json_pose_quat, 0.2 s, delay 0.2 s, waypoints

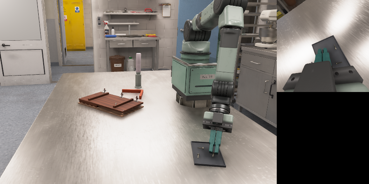R 150 547 29, 35 57 -74, 85 -52 0, 6. Camera 513 1210 443, -16 -94 -29, -99 16 0
{"arm": {"position": [0.150, 0.547, 0.029], "rotation": [0.176, -0.813, -0.456, -0.315], "gripper": 0.006}}

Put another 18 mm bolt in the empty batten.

{"arm": {"position": [0.160, 0.534, 0.058], "rotation": [0.178, -0.815, -0.455, -0.312], "gripper": 0.005}}
